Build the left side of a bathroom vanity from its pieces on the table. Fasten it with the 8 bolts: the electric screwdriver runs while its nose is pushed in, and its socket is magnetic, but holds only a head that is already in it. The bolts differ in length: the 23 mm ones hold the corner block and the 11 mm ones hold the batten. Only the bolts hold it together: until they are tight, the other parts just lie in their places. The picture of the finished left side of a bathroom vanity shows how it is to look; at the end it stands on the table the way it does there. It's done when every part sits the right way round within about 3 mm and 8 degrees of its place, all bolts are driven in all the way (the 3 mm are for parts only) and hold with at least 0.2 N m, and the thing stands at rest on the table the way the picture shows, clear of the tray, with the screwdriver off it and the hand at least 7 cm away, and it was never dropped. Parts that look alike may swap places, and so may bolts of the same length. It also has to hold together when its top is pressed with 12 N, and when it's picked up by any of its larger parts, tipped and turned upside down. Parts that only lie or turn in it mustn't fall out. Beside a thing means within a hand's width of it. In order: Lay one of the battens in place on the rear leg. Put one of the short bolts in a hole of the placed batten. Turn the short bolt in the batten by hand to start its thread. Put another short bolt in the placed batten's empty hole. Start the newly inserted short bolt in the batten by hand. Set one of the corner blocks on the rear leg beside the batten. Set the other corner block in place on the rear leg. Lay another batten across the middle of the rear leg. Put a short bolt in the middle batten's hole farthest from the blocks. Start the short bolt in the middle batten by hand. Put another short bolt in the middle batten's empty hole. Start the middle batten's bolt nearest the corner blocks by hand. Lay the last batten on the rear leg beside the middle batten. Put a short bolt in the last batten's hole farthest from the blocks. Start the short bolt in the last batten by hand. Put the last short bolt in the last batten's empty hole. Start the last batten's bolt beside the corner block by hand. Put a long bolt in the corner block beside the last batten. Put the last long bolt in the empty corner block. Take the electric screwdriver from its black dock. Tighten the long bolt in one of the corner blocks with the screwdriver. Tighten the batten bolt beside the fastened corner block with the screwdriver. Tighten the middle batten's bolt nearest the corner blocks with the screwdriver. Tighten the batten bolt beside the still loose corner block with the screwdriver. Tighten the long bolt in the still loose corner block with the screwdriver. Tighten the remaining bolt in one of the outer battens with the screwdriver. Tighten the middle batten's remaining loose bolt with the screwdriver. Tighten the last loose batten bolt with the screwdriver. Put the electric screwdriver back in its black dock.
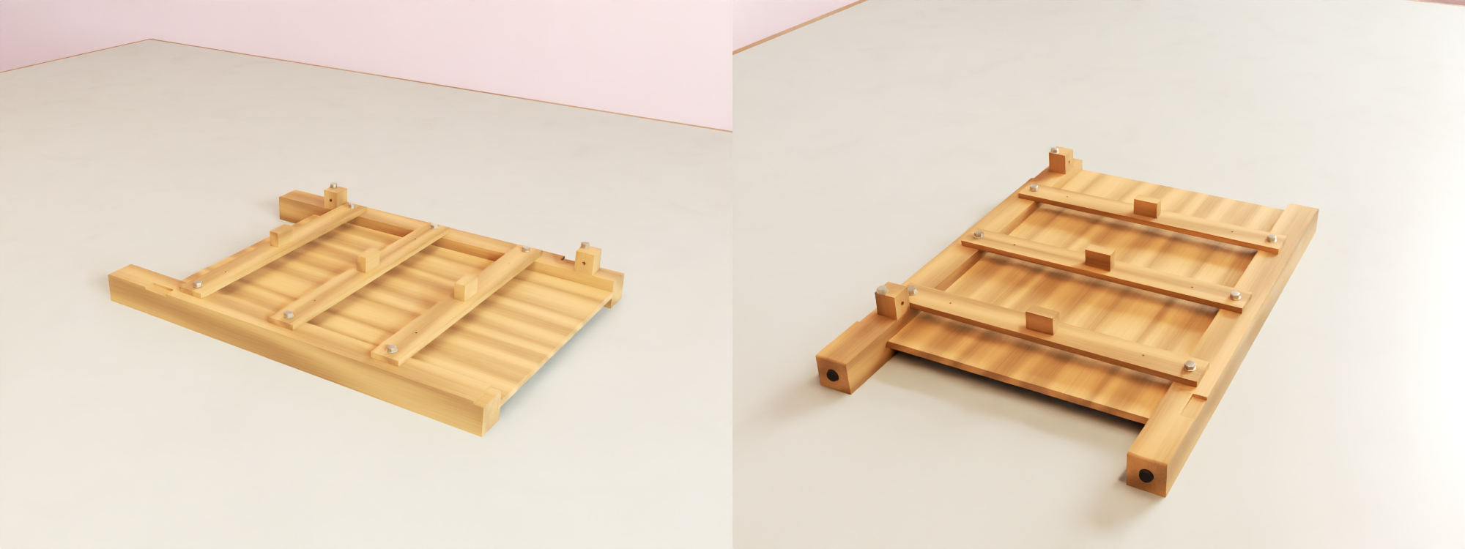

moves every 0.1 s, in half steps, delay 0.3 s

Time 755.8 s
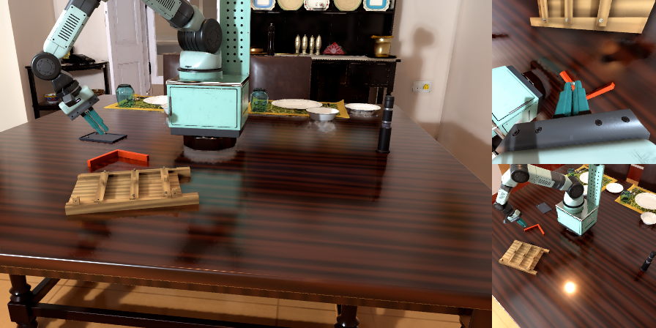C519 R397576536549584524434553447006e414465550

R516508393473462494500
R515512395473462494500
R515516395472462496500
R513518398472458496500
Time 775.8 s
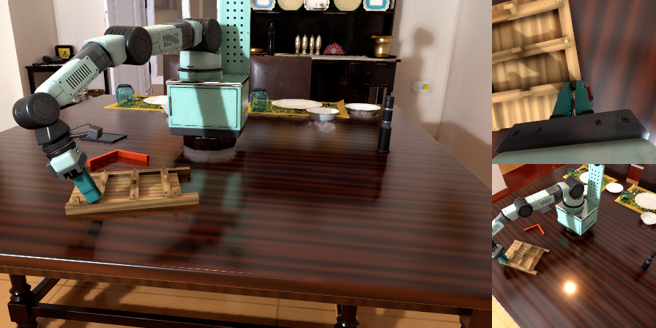C519 R411597472541591511523501403011e420513534

hold
hold
hold
hold
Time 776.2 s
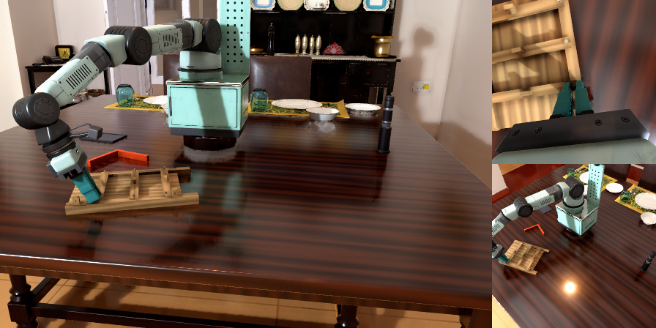C519 R411597472541591511523501403011e420513534

hold
hold
hold
hold
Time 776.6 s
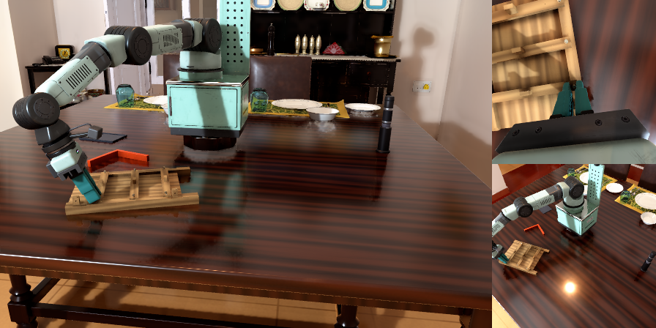C519 R411597472541591511523501403011e420513534

hold
hold
hold
hold
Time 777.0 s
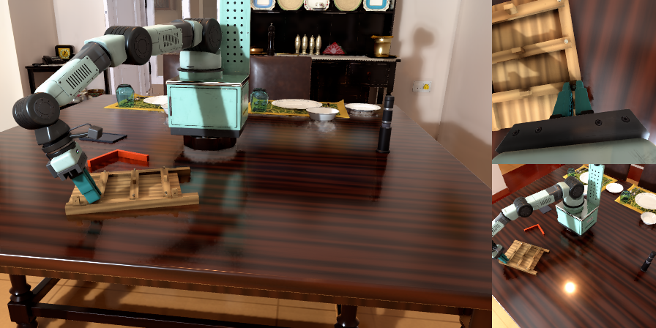C519 R411597472541591511523501403011e420513534

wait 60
R498492499499500504500
R494478494501500510500
R497472491499500519509
R503478492497498529500
R508486496494498534500
R508496503491500535500
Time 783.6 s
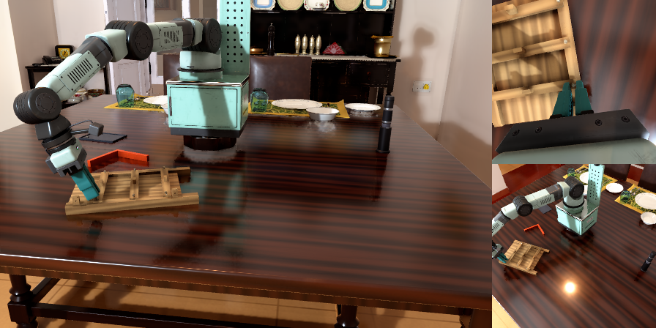C519 R410593471531595510523503403011e422506533

R507506507489500534500
R505514511488500528500
R502514508489480519500
R499506504494442508500
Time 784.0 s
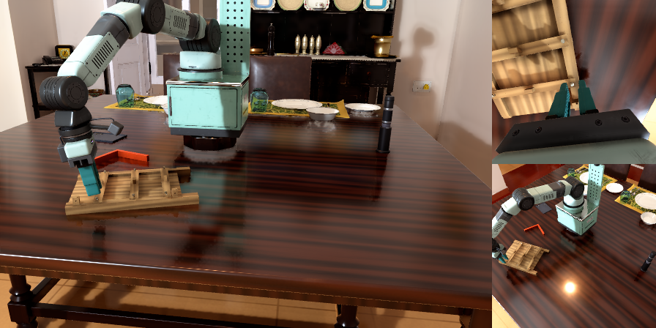C519 R412592472509600504523502403020e434489531

R499500502498416503500
R500500500500408500500
R503500499502408501500
R499500502500408500500
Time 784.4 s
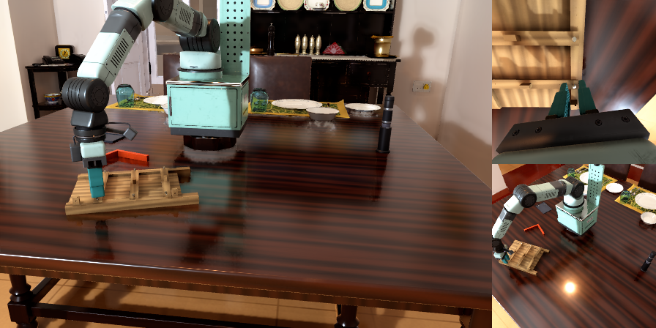C519 R412594473500600499563500423020e435484532

R500500500500408500500
R498500499500408500500
R500500500500408500500
R499500502500410500500
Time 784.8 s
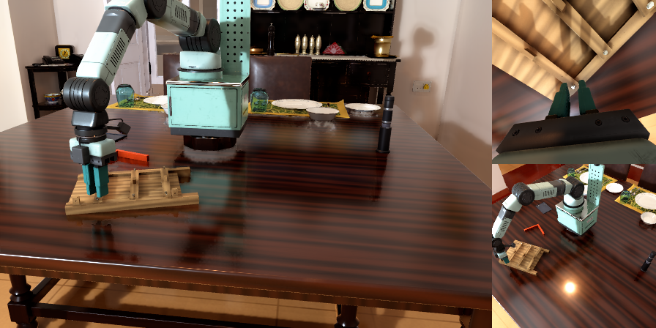C519 R412594473500600500596500472020e430484534

R500500500500408500500
R501500498500412500500
R500500500500448500500
R500500500500482500500
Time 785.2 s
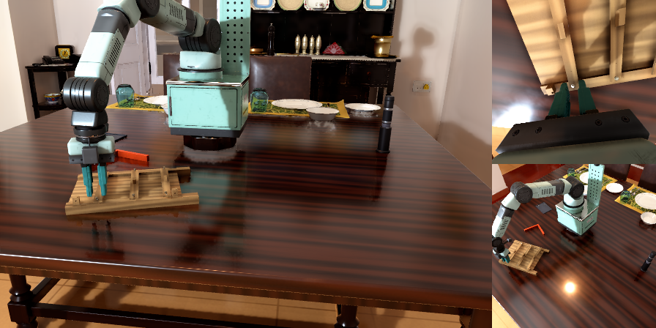C519 R412594473500600500592500540020e425485536

hold
hold
hold
hold
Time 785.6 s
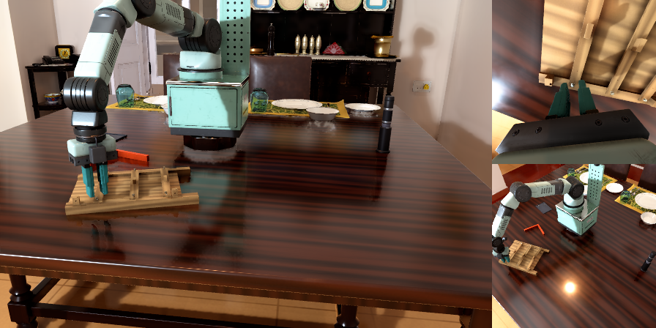C519 R412594473500600500580500560020e423485536

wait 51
R502502501
R502506501
R500510500502500501500
R500512500
R500510500
R500508500
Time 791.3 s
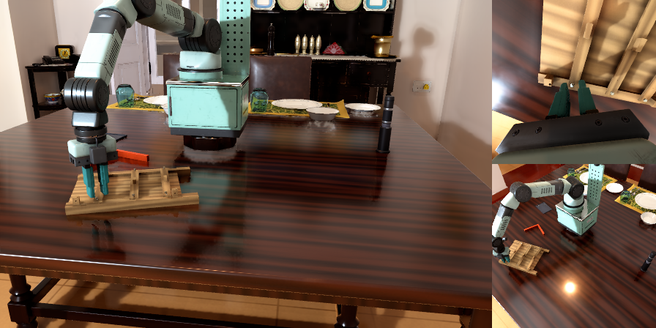C519 R412595473500600500580500560020e424486536

R500506500500500500486
hold
hold
hold
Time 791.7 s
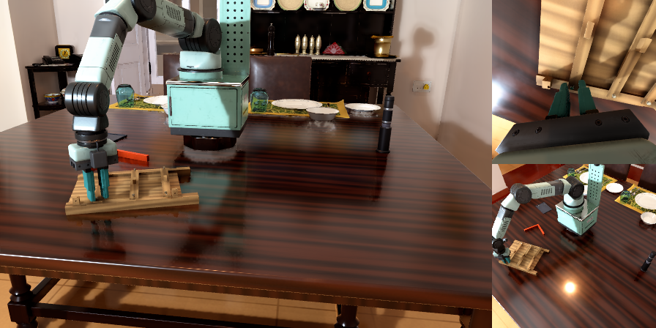C519 R412597473499600500580500560020e424487535

hold
hold
R500500500500500500497
hold
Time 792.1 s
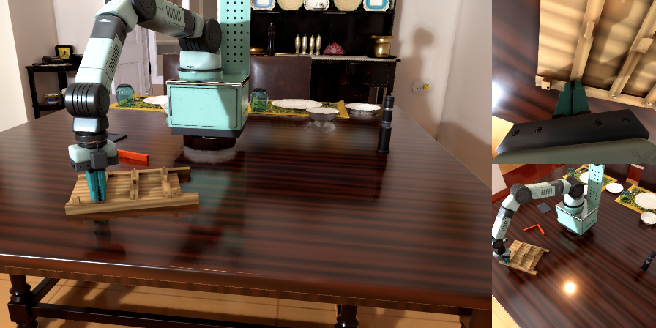C519 R412597473499600500580500560007e424487535

hold
hold
hold
hold
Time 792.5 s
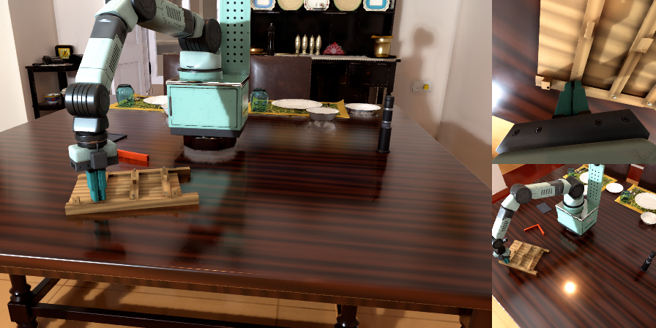C519 R412597473499600500580500560006e424487535

hold
hold
hold
hold
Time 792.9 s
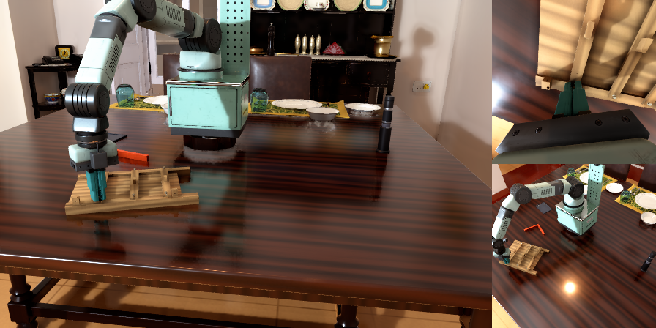C519 R412597473499600500580500560006e424487535

hold
hold
hold
hold
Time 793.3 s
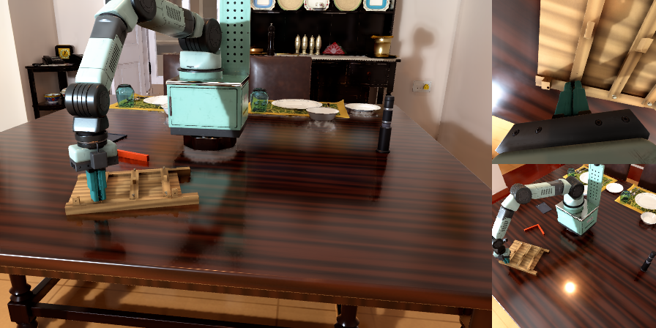C519 R412597473499600500580500560006e424487535

hold
hold
hold
hold
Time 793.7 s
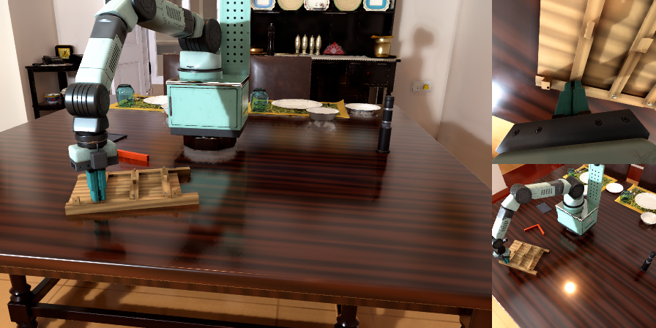C519 R412597473499600500580500560006e424487535

hold
hold
hold
hold
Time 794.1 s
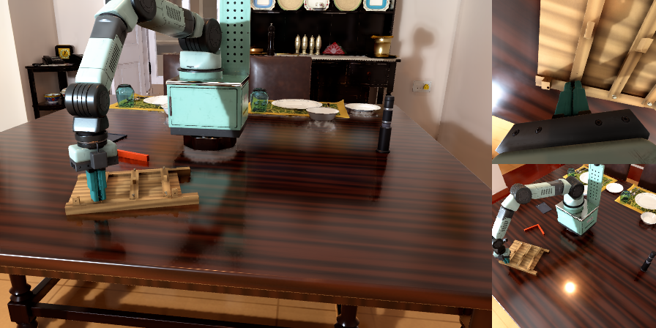C519 R412597473499600500580500560006e424487535

hold
hold
hold
hold
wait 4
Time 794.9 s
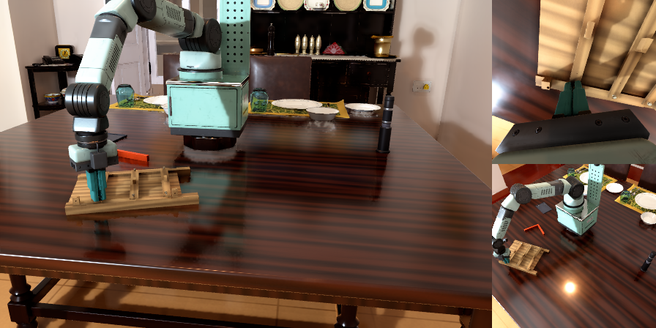C519 R412597473499600500580500560006e424487535

hold
hold
hold
hold
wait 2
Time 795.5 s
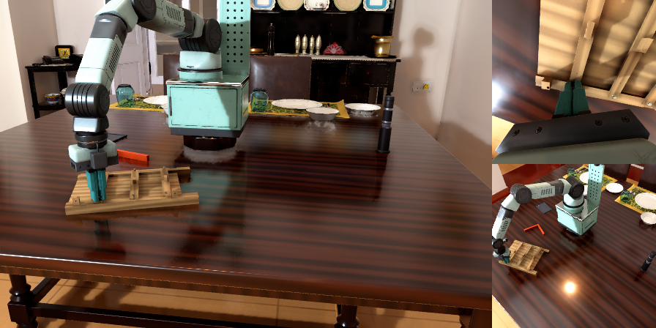C519 R412597473499600500580500560006e424487535

hold
hold
hold
hold
hold
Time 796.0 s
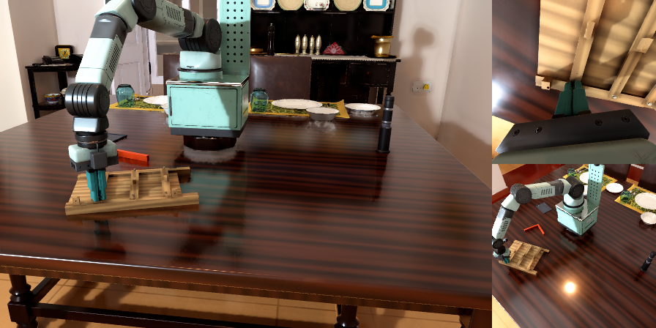C519 R412597473499600500580500560006e424487535

hold
hold
hold
hold
hold
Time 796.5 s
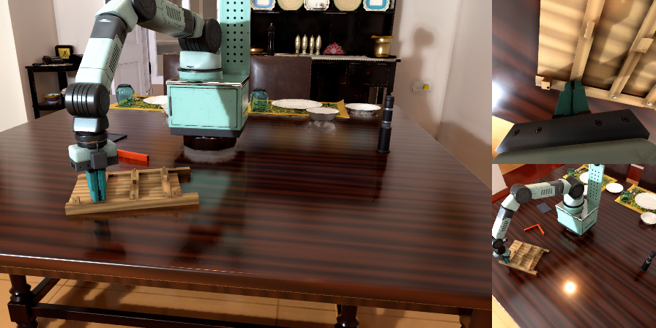C519 R412597473499600500580500560006e424487535

hold
R500502500
hold
hold
R498504499501488498500
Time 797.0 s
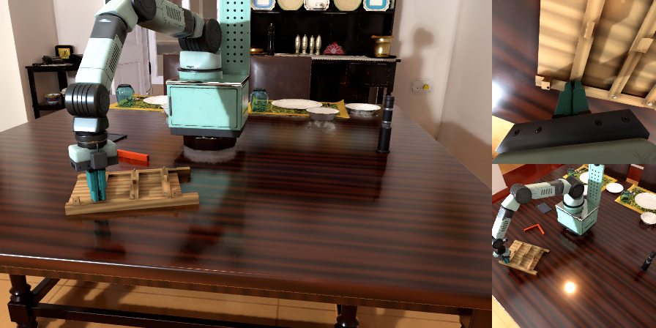C519 R412597473499600500580500560006e424487535

R498502499501452498500
R500502500501420498500
R500502500500406500500
R499502502498404499500
